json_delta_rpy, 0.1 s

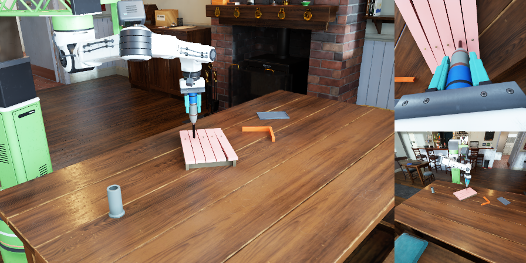R 702 198 166, 1 0 -100, -85 -52 0, 35. Base. Camera 1329 -1084 625, -40 84 -36, 91 42 -3

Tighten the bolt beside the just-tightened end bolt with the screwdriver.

{"arm": {"grip": 0.00}}
